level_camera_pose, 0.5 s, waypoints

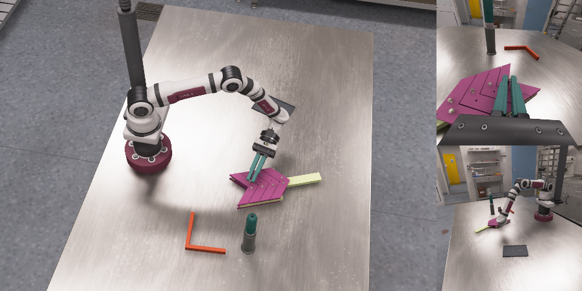R 131 1461 952, -41 35 -84, -90 -1 44, 6. Camera 1514, 1 80 60, 100 -1 0
R533865488459535416410499544006

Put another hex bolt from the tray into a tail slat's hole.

R533866488459535416410499544000
